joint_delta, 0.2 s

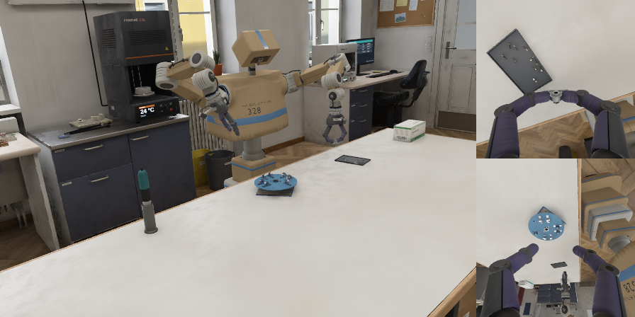R joints 163 62 -141 96 -83 49 -45, 350 -397 276, 10 43 -90, -97 25 1, 56, tips 0 -36 146, 0 36 146. L joints 116 19 -114 99 -70 19 -122, 409 184 100, 0 -1 -100, -35 -94 1, 14, tips 0 16 129, 0 -14 130. Torso joints 407. Base. Camera 1536 -1320 643, -75 59 -31, 64 77 -7

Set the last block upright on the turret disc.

R499500499499500500499501i500500500 L500499500499500500500486t500491495i500515491 B500441500
